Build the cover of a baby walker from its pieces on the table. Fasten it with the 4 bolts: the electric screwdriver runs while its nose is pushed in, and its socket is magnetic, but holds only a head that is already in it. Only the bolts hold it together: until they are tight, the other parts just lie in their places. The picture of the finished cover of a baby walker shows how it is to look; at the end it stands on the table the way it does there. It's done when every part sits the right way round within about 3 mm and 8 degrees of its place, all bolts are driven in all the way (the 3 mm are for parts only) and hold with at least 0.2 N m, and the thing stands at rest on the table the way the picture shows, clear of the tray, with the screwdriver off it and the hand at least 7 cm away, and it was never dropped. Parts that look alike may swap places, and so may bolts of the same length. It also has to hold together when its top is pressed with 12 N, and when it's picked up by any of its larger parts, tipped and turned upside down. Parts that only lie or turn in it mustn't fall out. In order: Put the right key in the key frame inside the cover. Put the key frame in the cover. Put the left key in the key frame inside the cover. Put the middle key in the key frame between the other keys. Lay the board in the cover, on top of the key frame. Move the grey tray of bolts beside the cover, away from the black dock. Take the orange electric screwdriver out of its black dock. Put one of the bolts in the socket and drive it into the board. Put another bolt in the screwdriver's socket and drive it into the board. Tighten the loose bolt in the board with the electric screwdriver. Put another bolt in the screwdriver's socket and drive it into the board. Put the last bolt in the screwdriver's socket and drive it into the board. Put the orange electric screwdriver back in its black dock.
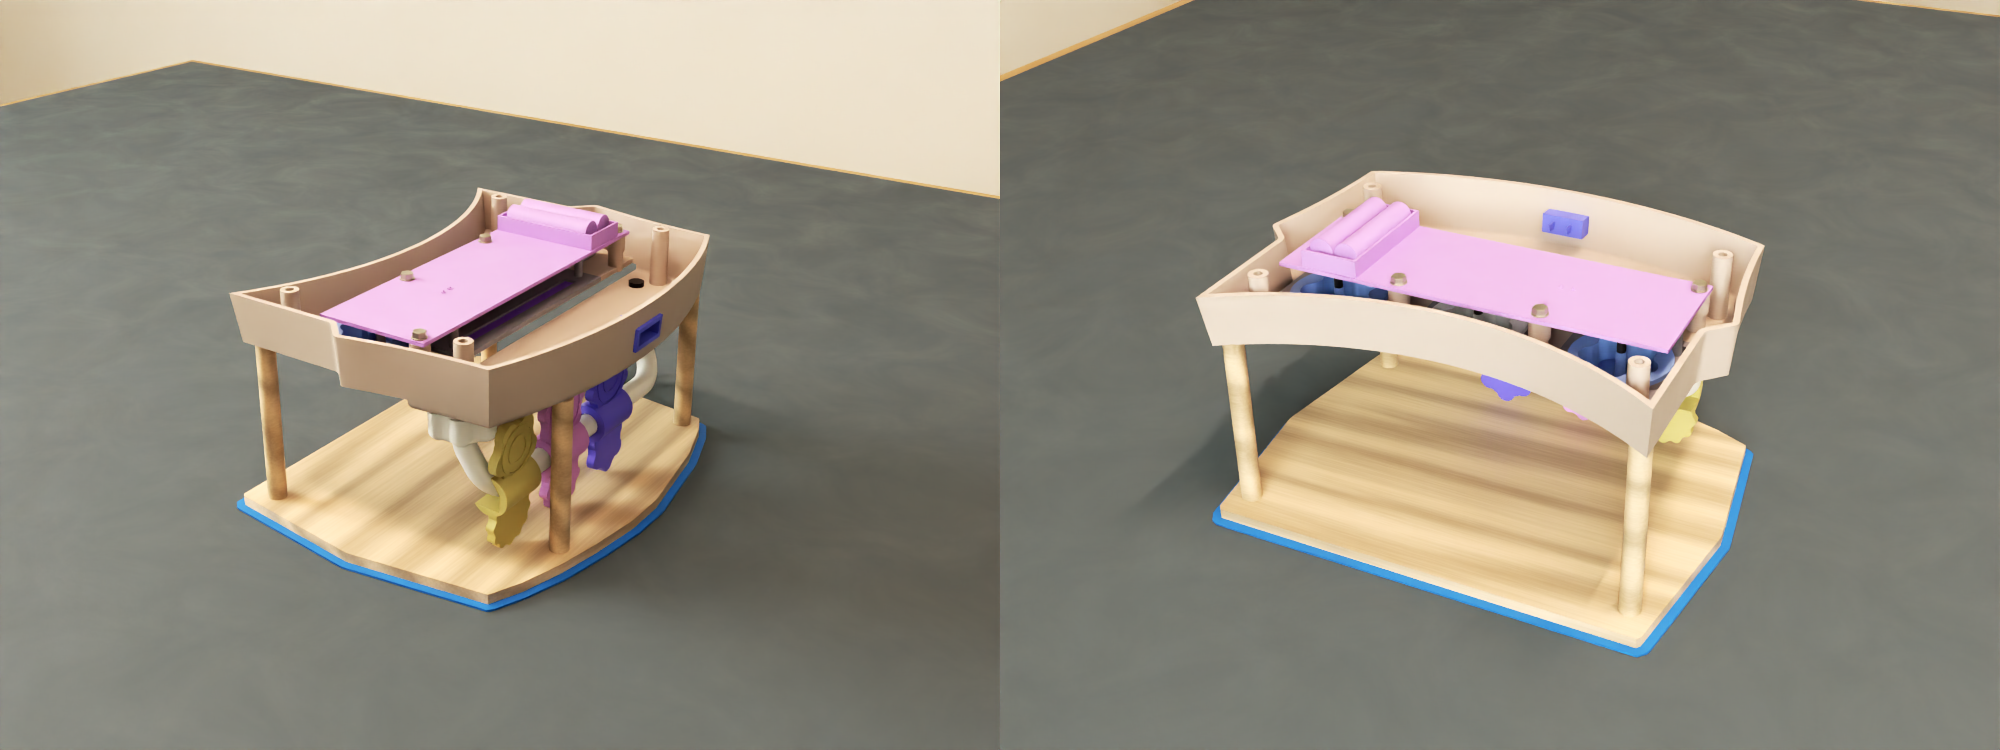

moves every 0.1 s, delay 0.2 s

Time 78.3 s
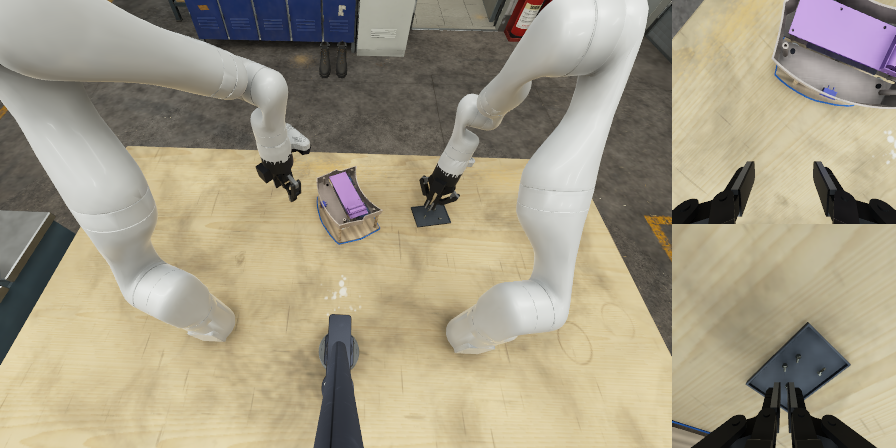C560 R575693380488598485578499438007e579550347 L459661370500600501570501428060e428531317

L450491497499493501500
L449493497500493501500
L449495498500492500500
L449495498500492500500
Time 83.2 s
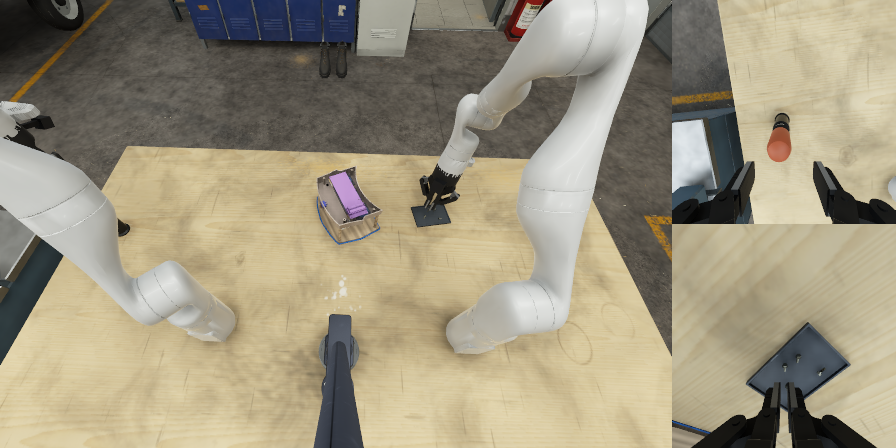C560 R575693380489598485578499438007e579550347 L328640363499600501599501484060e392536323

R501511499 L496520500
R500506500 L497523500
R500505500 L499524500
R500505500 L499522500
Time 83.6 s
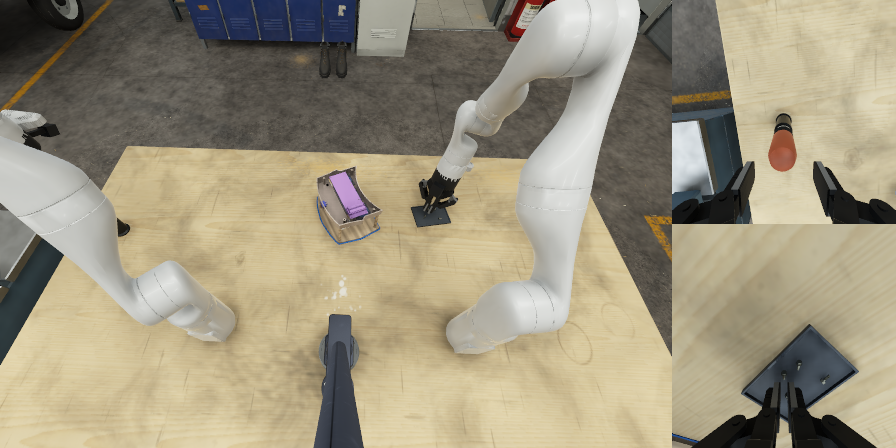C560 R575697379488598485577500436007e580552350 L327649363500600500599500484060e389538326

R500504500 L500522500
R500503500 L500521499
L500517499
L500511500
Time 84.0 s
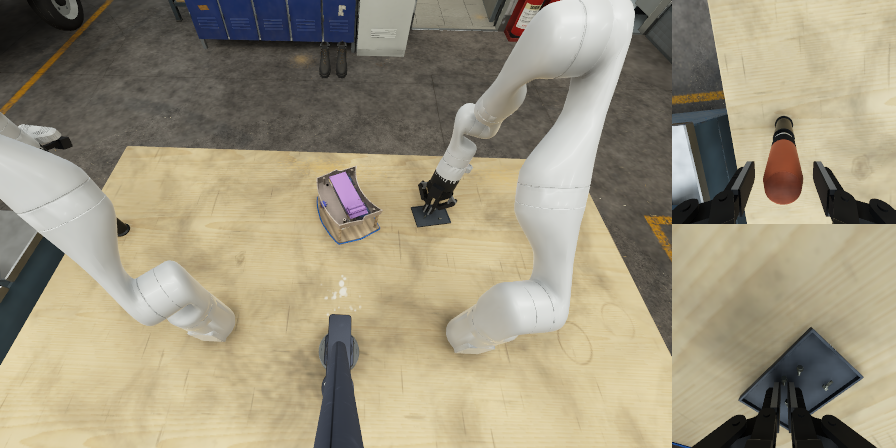C560 R575699379487598485577500436007e580553351 L327657363500600501599500484060e387539328

L500505501
L500501500500500500460
hold
hold
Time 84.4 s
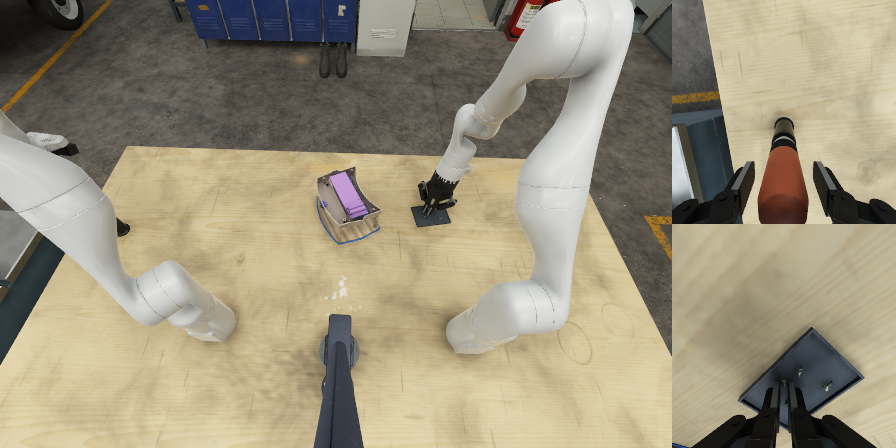C560 R575699379487598485577500436007e580553352 L327661362499600501599501484060e386540330

hold
hold
hold
hold
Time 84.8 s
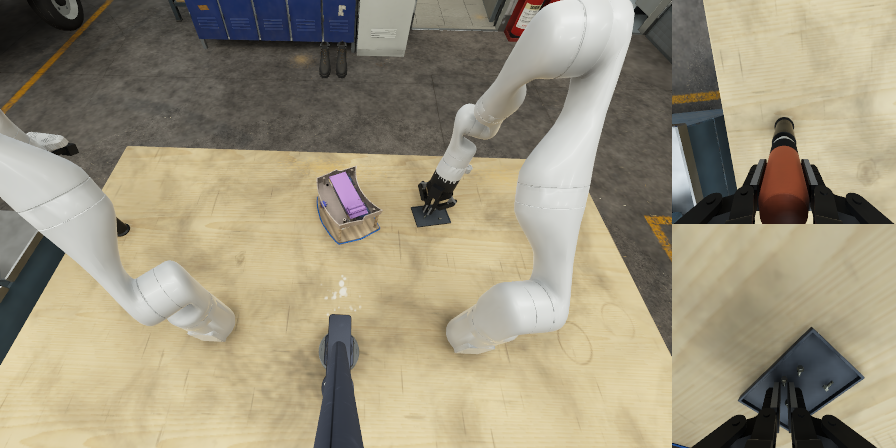C560 R575699379487598485577500436007e580553352 L327661362499600501599501484036e386540330

hold
hold
hold
hold
R500501500500500500495
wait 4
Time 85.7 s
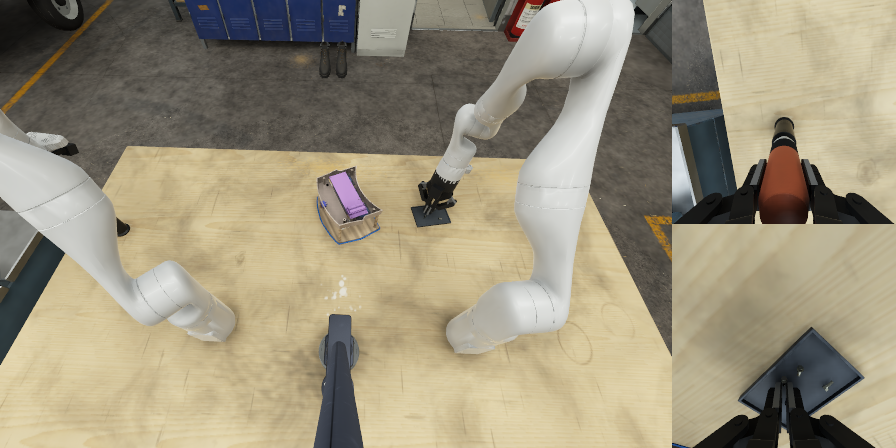C560 R575699379487598485577500436002e580553352 L327661362499600501599501484036e386540330

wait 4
Le495499493
hold
hold
hold
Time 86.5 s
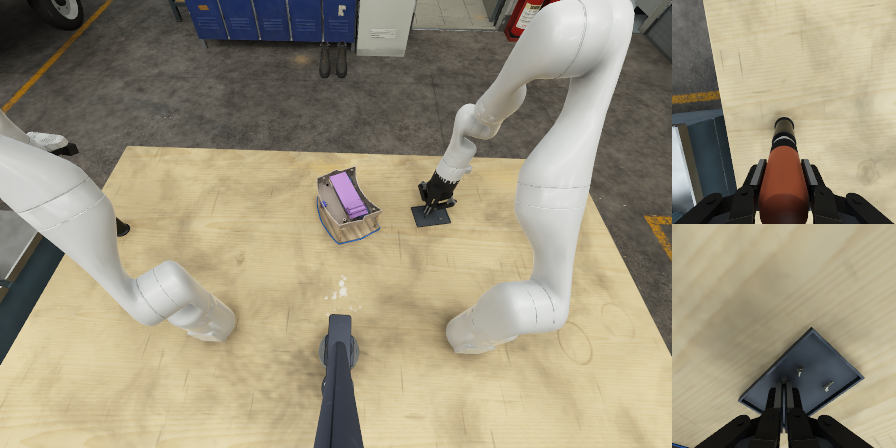C560 R575699379487598485577500436002e580553352 L327661363499600500599501484036e385540328

hold
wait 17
R500495500 L500495499
R500486500 L500487499
R500479501501496502500 L499474500
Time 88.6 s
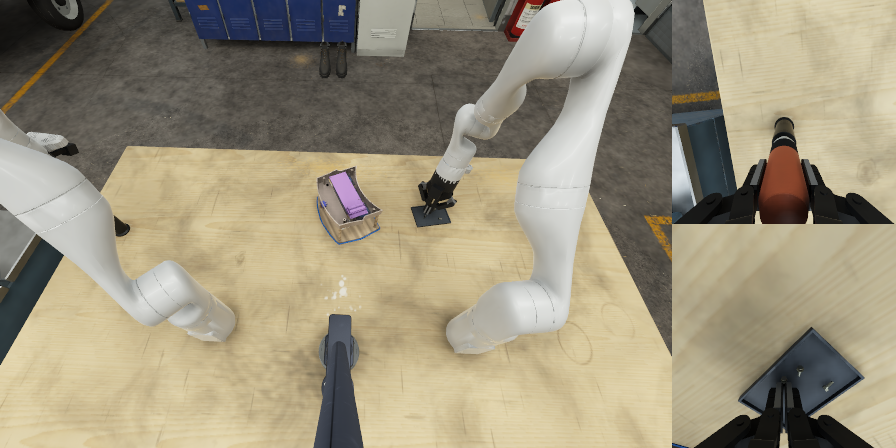C560 R575699379487598485577500436002e580553352 L327661362499600501599501484036e385540328

R500477499502490504500 L498462502
R501476499503486506500 L499454502
R501474499504484506500 L500449500
R501475499505484506500 L502449503
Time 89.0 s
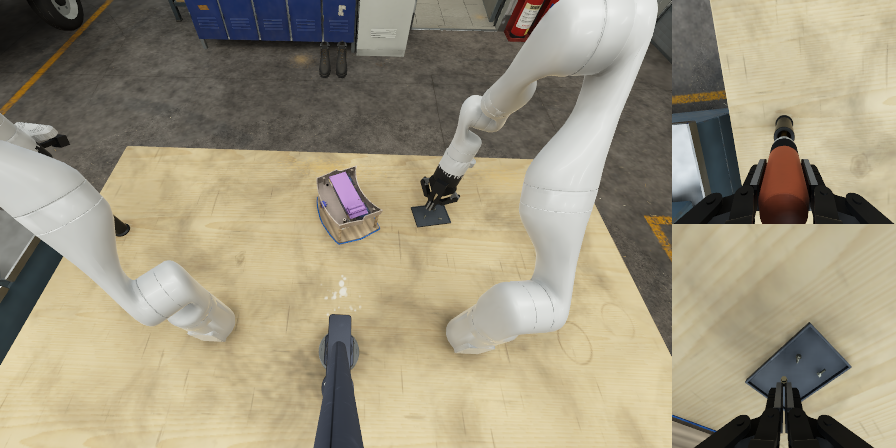C560 R575692379486598486581503442002e582549346 L327652363500600501599501484036e387538325

R501475500505484506500 L505451509
R501476499505484507500 L516465520499500498500
R500476500506483507500 L528483530499500497500
R501477500506483506500 L538497534499500497500
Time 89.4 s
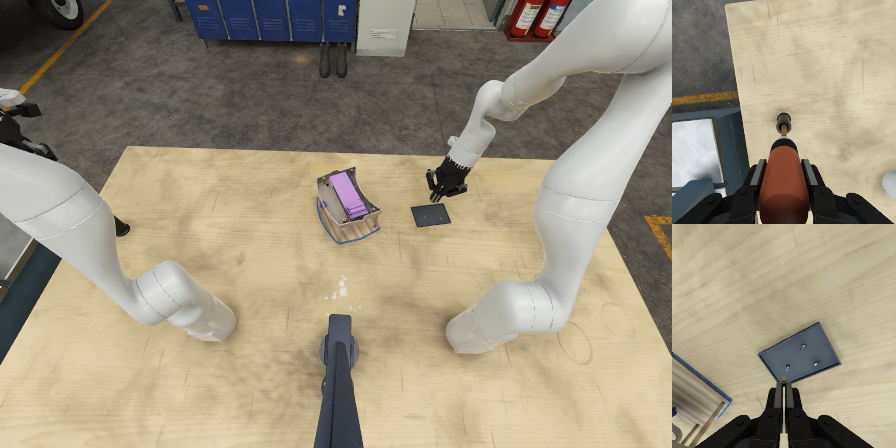C560 R576681379480597489592514464002e588543338 L328630364499600501599501484036e392535321

R502476499505484505500 L541499530500500497500
R502475500506484506500 L542498529500500497500
R500475499506484506500 L544499530500500497500
R501475499507484505500 L546500530500500497500
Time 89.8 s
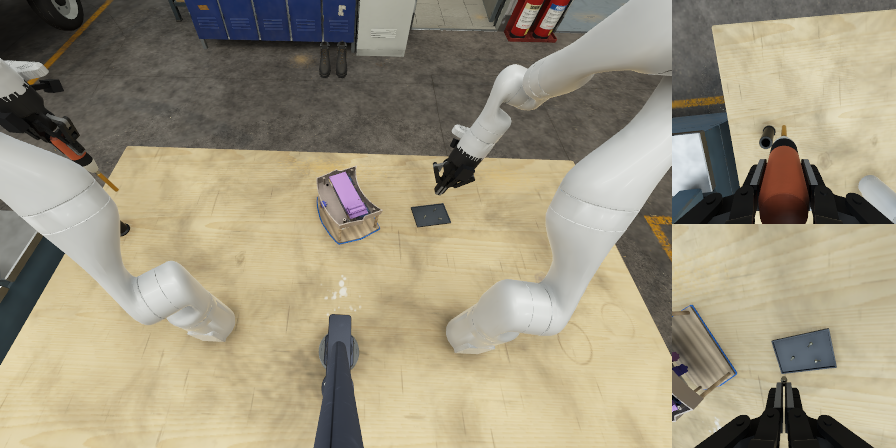C560 R576670378475596492596525489002e593538329 L342626377504600500599496485036e396535324

R501474499507484505500 L545499528500500497500
R502476499507484506500 L544499527500500496500
R503479498507484505500 L543500526500500496500
R506490497507484505500 L545499526500500497500
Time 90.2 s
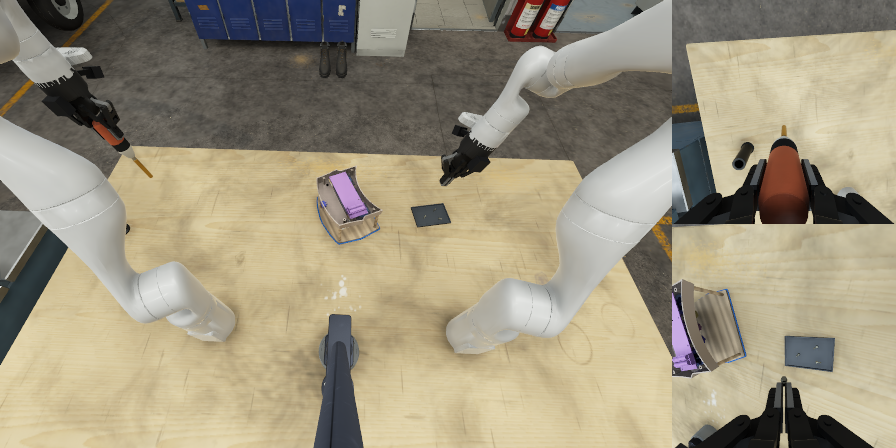C560 R576659378469595495594532516002e596535321 L361626389508600499599492485036e401535327

R509502496508484505500 L548498526500500497500
R509515495507485505500 L548498526499500497500
R504520497508485505500 L545499526499500497500
R502523500509485504500 L547499525500500497500
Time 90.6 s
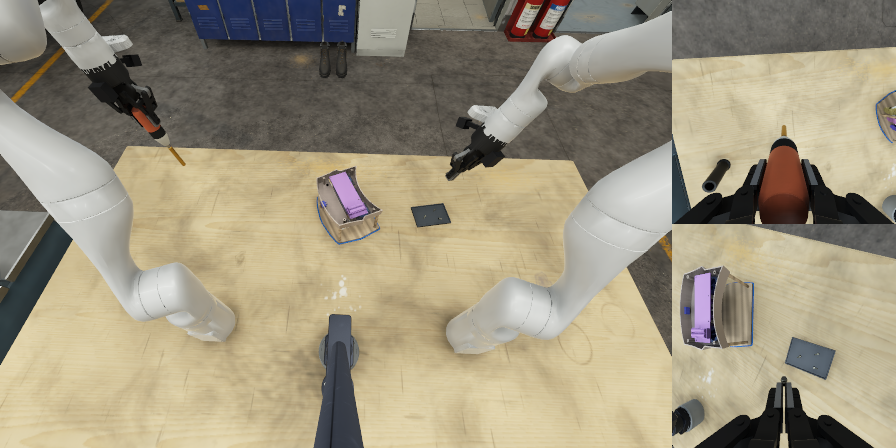C560 R579655376462593498583535545002e601534317 L384626402513599499598487485036e406537333

R501525500509485504500 L548499522500500496500
R501524500510485504500 L550498519500500496500
R501524499510485504500 L550499515500500497500
R503524498510485504500 L552499513500500497500
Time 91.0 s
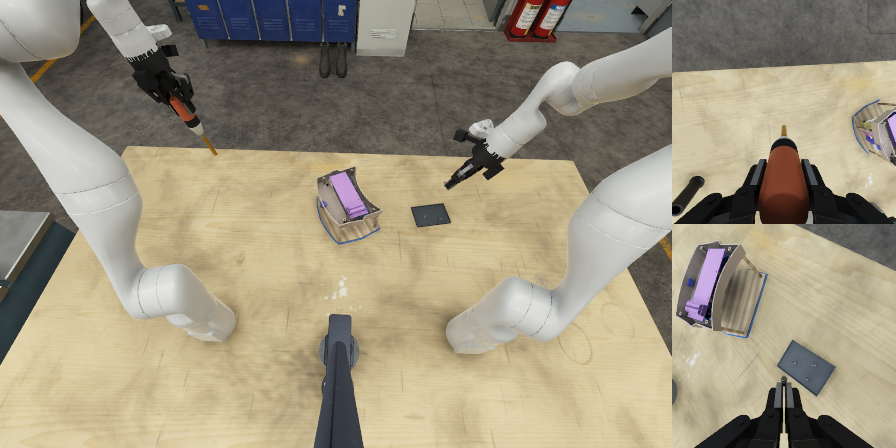C560 R580664376458591500570533564002e607537320 L402626411517598498597482486036e410539338

R502524498510485504500 L553499511500500497500
R502524499511486503500 L553499509500500496500
R502524498511486503500 L552500506500500496500
R502524498511486503500 L552500502500500496500
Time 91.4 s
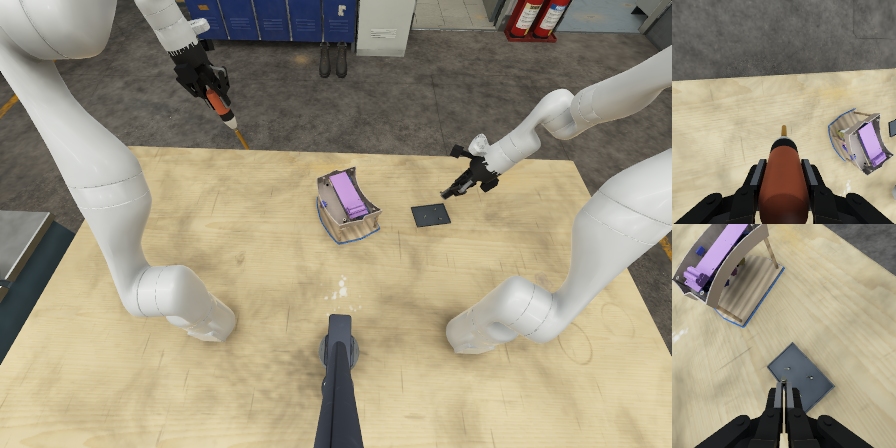C560 R581674375452588502551526582002e617542325 L424626417522598497597478486036e416541342

R502524499511486503500 L553498500500500497500
R502523501511486503500 L551496498500500497500
R503523502511487502500 L550497496500500496500
R502518501509489501500 L550498493500500496500e518500498
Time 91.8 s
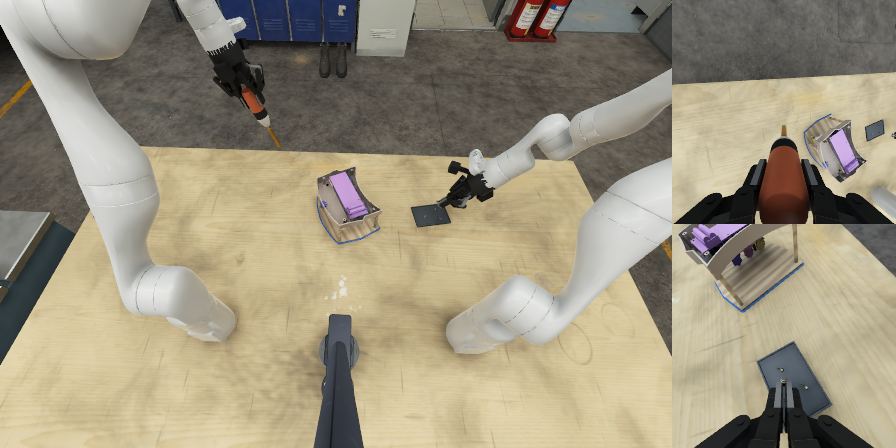C560 R582686375447584506528511595002e634553330 L450626418527596497595473486036e424541343

R501512500506493501500 L552498490499500497500
R500506500503496501500 L552498487500500497500
R500503500 L550499485500500497500
R500501500 L549498485500500496500
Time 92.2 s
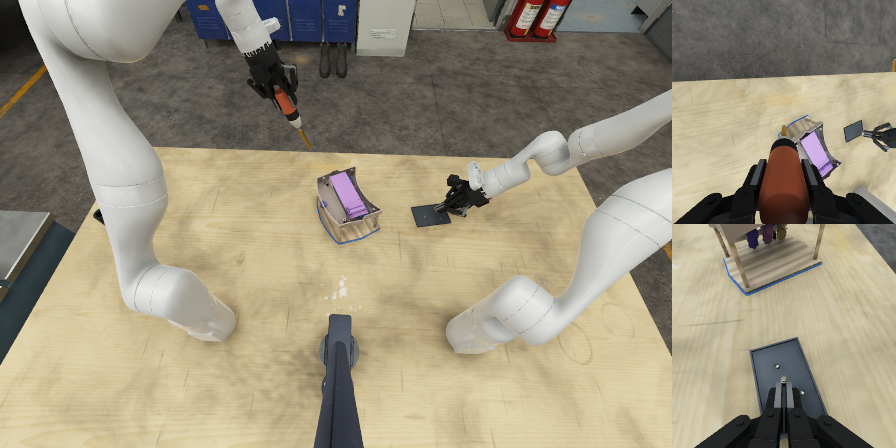C560 R582693375444582508515500599002e641559331 L469626415531595496594469486036e430541342

L548498486500500497500
L548499487499500497500
L551500486499500497500
L551501484500500497500
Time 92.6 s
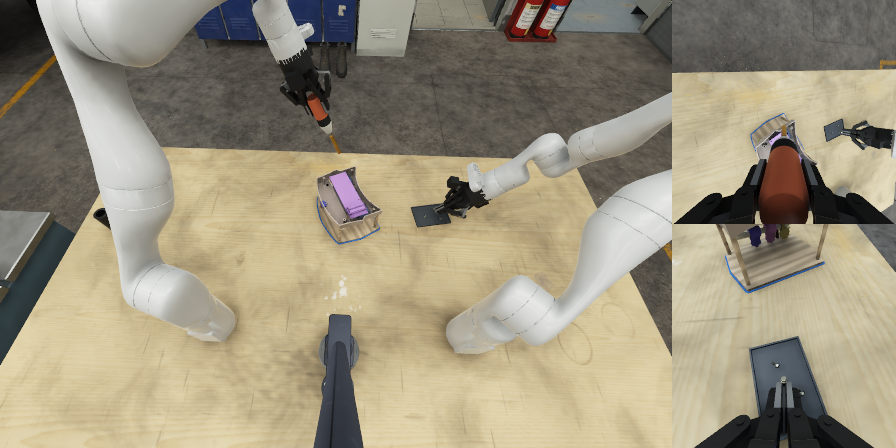C560 R582694375443582508513500599002e643560332 L493625409536593496592464487036e438541339

L551499484500500496500
L550499485500500496500
L550502485500500496500
L549507482500500496500
